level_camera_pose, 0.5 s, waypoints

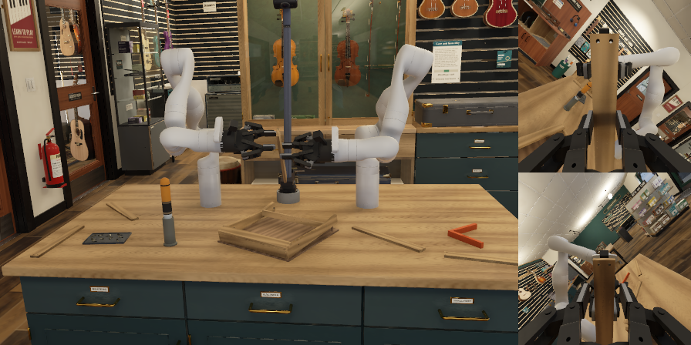R 19 270 1492, 99 0 -14, -10 71 -70, 43. L 80 314 1529, -99 0 14, 10 -71 70, 31. Camera 633, -1 24 97, 100 4 0
R505567623599500486490571430043 L520579632401500514510429570031

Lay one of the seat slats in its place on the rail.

R507567623599500486490571430043 L520579632401500514510429570022
